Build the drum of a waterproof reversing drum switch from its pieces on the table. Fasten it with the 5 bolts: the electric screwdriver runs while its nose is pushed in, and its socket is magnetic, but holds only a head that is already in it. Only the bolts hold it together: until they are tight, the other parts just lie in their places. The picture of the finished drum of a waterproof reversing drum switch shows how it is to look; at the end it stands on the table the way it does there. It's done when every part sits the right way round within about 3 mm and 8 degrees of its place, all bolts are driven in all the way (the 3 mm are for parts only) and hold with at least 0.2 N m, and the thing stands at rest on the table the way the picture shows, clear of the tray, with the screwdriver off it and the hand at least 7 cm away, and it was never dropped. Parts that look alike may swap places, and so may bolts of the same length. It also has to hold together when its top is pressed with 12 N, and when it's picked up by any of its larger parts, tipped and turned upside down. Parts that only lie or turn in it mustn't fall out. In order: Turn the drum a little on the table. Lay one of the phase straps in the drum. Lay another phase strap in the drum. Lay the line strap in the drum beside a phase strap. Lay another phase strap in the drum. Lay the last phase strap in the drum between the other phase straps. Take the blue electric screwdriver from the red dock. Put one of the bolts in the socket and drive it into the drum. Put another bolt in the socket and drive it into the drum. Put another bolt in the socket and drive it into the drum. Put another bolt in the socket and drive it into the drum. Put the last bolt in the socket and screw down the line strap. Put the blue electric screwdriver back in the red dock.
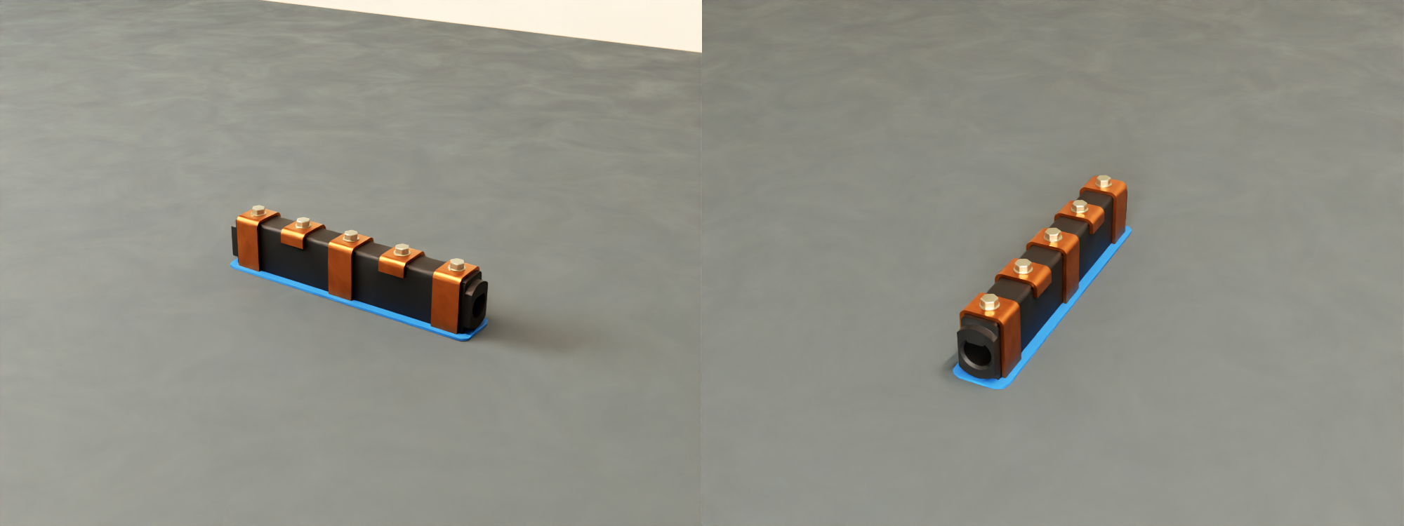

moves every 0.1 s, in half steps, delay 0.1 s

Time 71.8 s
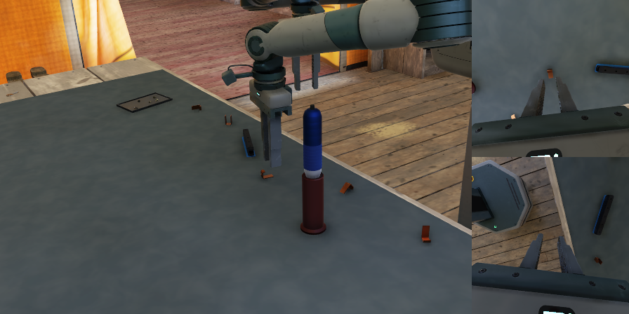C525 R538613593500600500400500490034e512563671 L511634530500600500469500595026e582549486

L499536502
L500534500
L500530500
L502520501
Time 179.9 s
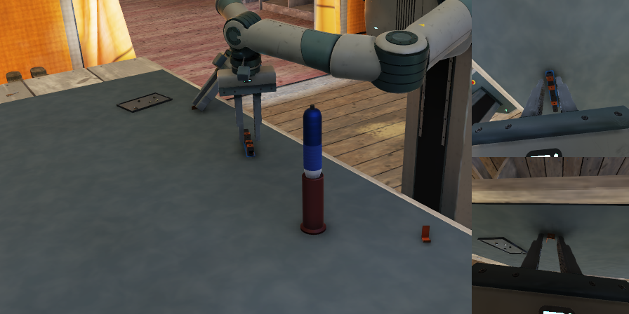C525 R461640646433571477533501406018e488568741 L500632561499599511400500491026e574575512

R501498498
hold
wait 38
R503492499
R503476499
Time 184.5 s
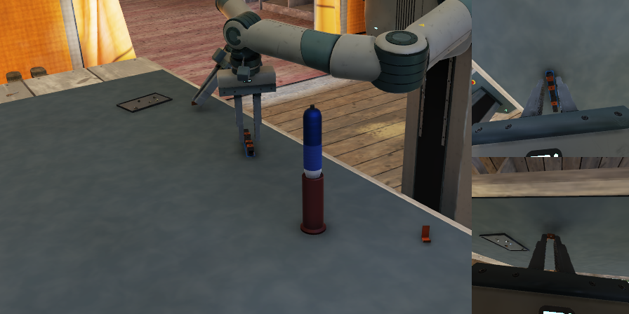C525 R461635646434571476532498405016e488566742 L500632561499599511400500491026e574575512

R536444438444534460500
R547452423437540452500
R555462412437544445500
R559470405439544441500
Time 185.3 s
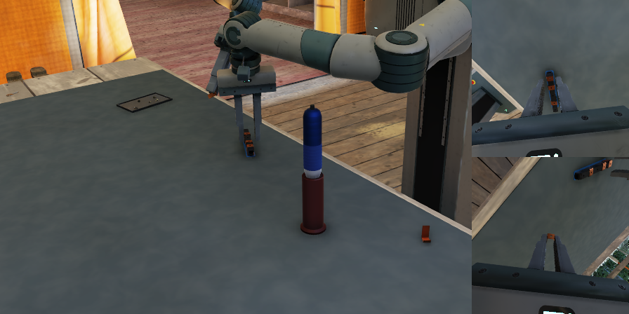C525 R475622622461579453471441425016e486565736 L500632561499599511400500491026e573575512

R558498406458548427500
R559504405462546424500e487544449
R559512405467546423500
R558522406471544420500
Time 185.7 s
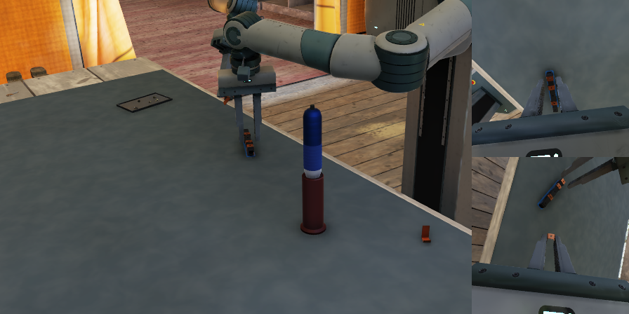C525 R487622604483578440424450457016e483573726 L500632561499599511400500491026e573575512

R554528413476540423500
R547536430480536432500
R535538449487528445500
R522534469492520461500
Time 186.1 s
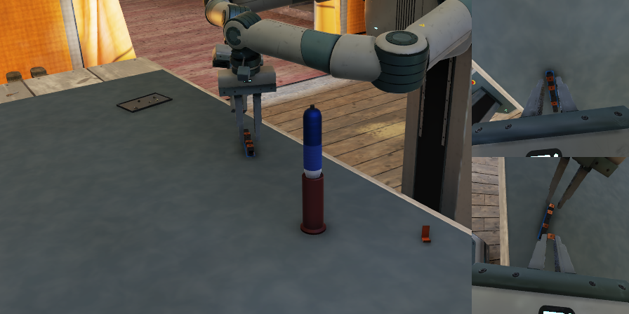C525 R496628590501574432403485483016e483584719 L500632561499599511400500491026e574575512

R510526485496512475500
R505514496
hold
R502500501498500499500
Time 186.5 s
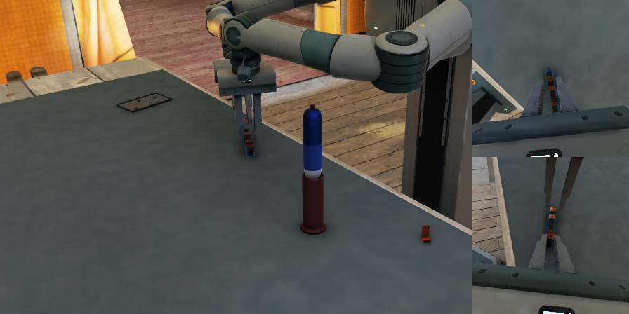C525 R497632587507571430401499490016e484588718 L500632561499599511400500491026e574575512

hold
hold
R503498499
hold
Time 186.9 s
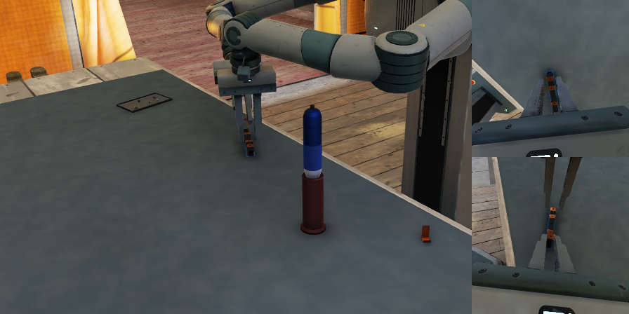C525 R497632587507571430401500490016e484588719 L500632561499599511400500491026e574575512

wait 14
R503502499499502502500
R504506497
R505510498
R504510500
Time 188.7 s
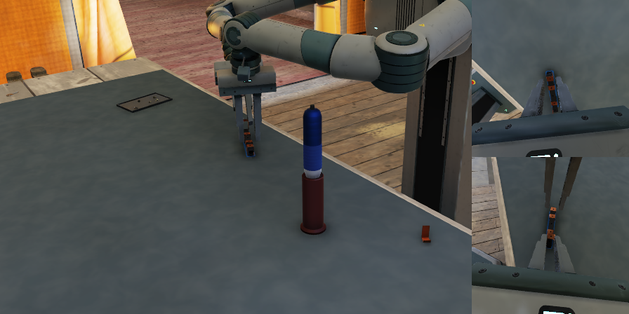C525 R497633587506571429400499491016e484588718 L500632561499599511400500491026e574575512

R504510502
R502512501e500498496
R502512501
R501512498
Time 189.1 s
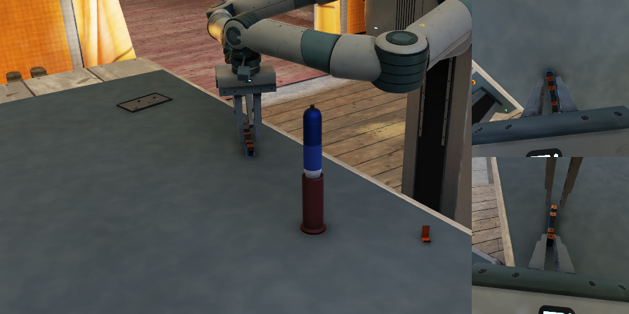C525 R498635587506571429400499491016e484589719 L500632561499599511400500491026e574575512

R500514500
R500512500
R500510500
R500508500
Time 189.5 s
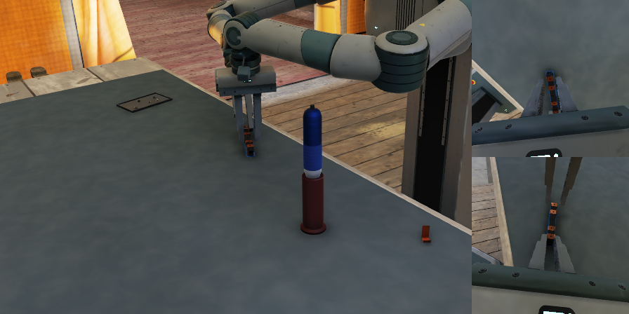C525 R498637587506571429400499491016e485590719 L500632561499599511400500491026e574575512

R503506499502500501500
R503506499
R502508501
R502508501
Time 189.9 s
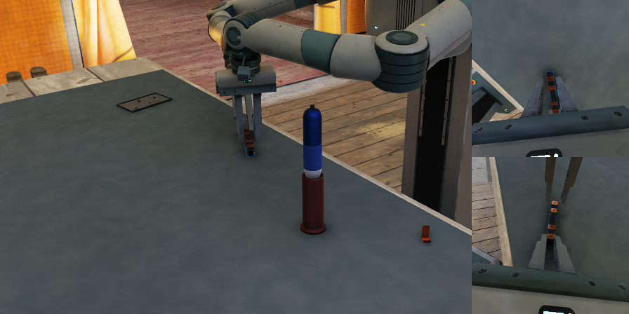C525 R498639587506571430400499490016e485591718 L500632561499599511400500491026e574575512

hold
hold
hold
hold
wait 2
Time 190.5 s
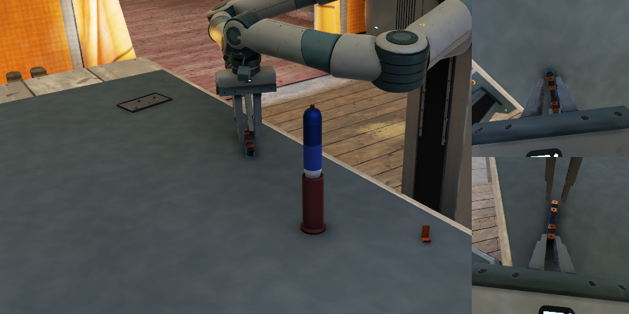C525 R498639587506571429400499490016e485591719 L500632561499599511400500491026e574575512

hold
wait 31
R502504501500500500510 L503496499
L505488496
L511476488500502500500
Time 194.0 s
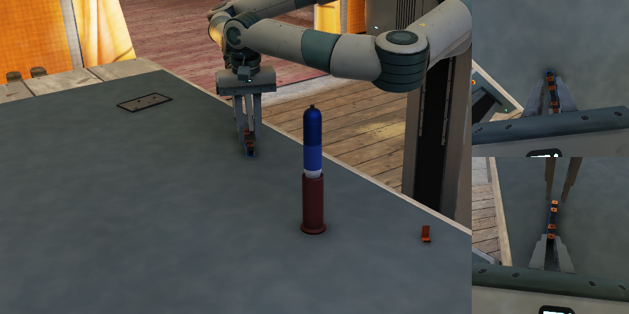C525 R497639587506571429400499490021e485591719 L500632561499599511400500491026e574575512

R503496499502500501500 L525466471
R504494500 L540460451497504501500
R503482499 L557462429
R503470499 L571466411496504500500
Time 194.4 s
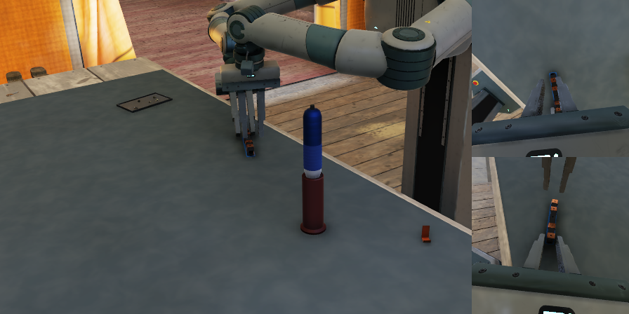C525 R497640587506571430400499490026e485591718 L503628557499599511400500492026e577572509

R503456499499502497500 L579472402498504499500
R503452499498506492500 L581476398498506499500
R505452498494512478500 L579480397498506499500
R509452496491520463500 L578482395496506500500
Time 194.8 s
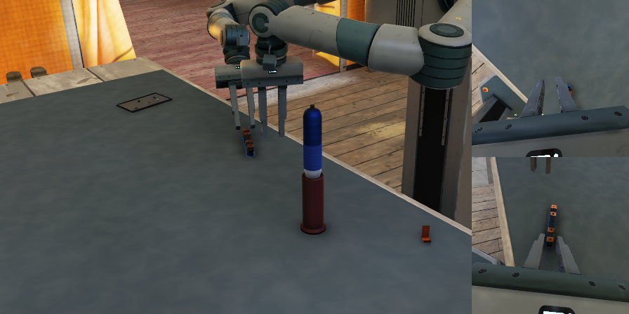C525 R498633587507570429400502492026e484588719 L517623539499600509400499495026e595569496

R518446492487528445500 L578486395
R528440486485534432503 L579488393496504500500
R538438480486536422500 L579490393496504498500
R546442475487536415500e510524503 L579492393496506498500
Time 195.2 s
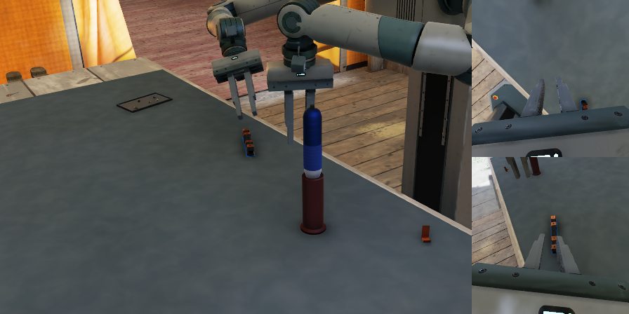C525 R500625585514563424404528505030e485590721 L528621524499600507400499498026e607568490

R550446471489534412500 L580494396496506498500
R555450466492532411500 L579498397
R559454464495526409500 L581500398496504500500
R561458460496522407500 L581502398496504500500e588490485
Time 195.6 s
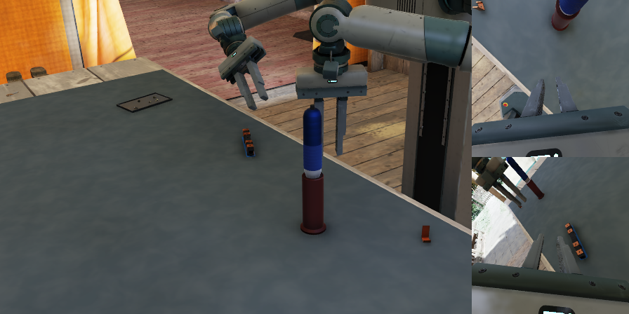C525 R509615580527546416437575521029e487596720 L543620504500600505400500501026e628566485

R560464458499518406500 L580504396496506500500
R561468456501516407500 L580504396496506500500
R561470456504512406500 L580508396
R559474455506508405500 L580512396496504500500
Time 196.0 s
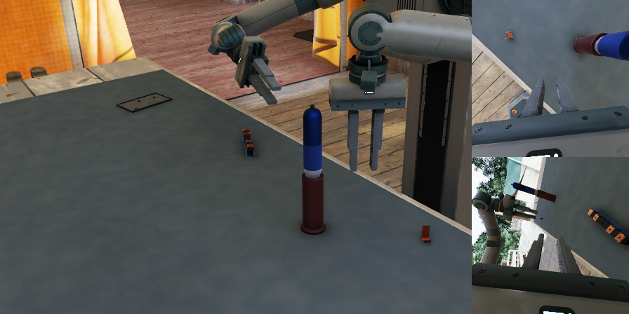C525 R519609572539528412488596526029e489605715 L557621486500600503400500504026e643565483

R555476453508504406500 L578518399496504500500
R552480451510500412500 L573522403496506500500
R541486454508496422500 L564526416
R533490461507496438500 L552530430
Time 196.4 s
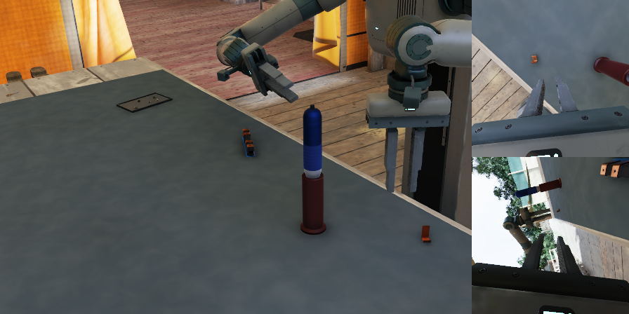C525 R527606565546512412534589531029e492612708 L568624471500600502400500507026e652565484

R523494471506496455500 L537530454498502499500
R515496481505496471500 L521526475e511500501
R508496490501498485500 L510516490497502501500
L504506497
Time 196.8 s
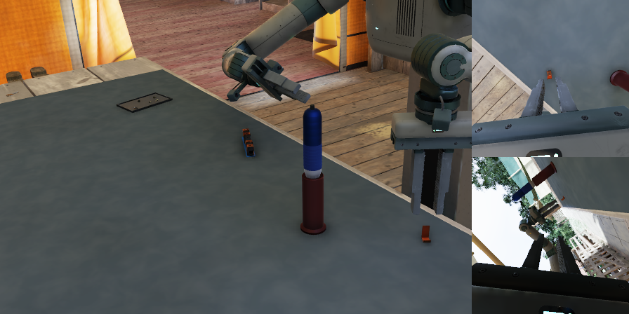C525 R532604559551501414559573536029e496620701 L575629461500600501400500508026e657566484

hold
R503498504500500500500
hold
hold
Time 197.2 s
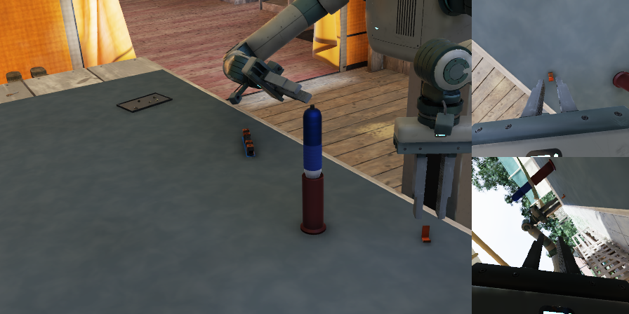C525 R532604559551500414561571536029e497621700 L576630460500600500400500509026e658565484

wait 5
L501498503
hold
hold
L501506503
L500520504
L500532504498500499500
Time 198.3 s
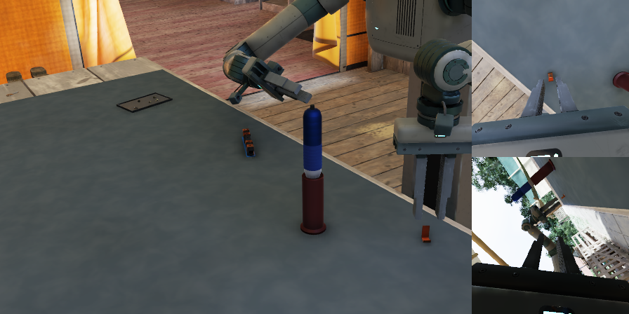C525 R532604559551500414560571536029e497621700 L576631461499600500400499509026e658566484

L500538504
L501536503498498499500
L501530503
L501520503
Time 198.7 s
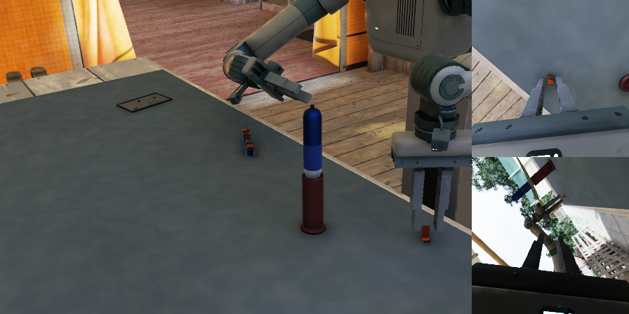C525 R532604559551500414561571536029e497621700 L576637461500600500400500508026e657567484

L501510503
hold
hold
L501498503500500500483
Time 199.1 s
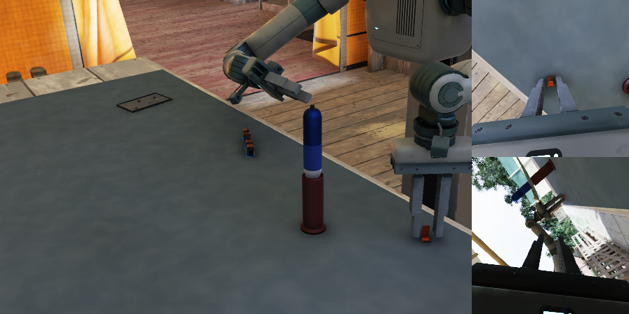C525 R532604559551500414560571536029e497621700 L576640461500600500400500508026e657568484

hold
hold
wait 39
L501494503
L499480502
